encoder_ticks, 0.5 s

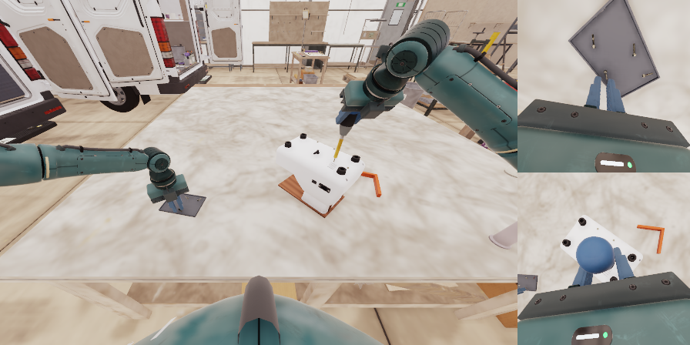R joints 85 47 -59 101 64 -93 44, 575 -245 334, 61 1 -80, 2 -100 0, 36. L joints 97 44 -125 85 99 -61 -114, 508 291 35, 0 0 -100, 49 -87 0, 12. Torso joints 350. Base. Head 0 40. Camera 115 0 528, 77 0 -64, 0 -100 0
3020,2588,1381,3192,2771,994,2547,36,3157,2550,629,3011,3174,1350,751,12,350,0,0,2048,2049,2503

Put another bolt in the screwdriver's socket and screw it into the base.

3015,2592,1381,3199,2769,997,2551,26,3158,2550,629,3012,3174,1350,751,12,350,0,0,2048,2049,2504
